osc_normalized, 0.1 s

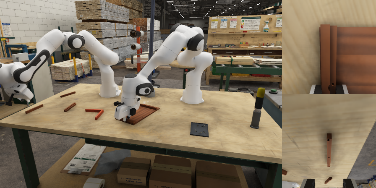R 552 -767 99, -47 3 -88, -8 -100 0, 40. L 527 -31 26, -7 -16 -99, -93 36 1, 18. Camera 1548 340 538, -92 -25 -31, -25 97 -2

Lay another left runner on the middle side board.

[0.000, 0.000, 0.000, 0.000, 0.000, 0.000, -0.01, 0.000, 0.000, 0.000, 0.000, 0.000, 0.000, 0.19]
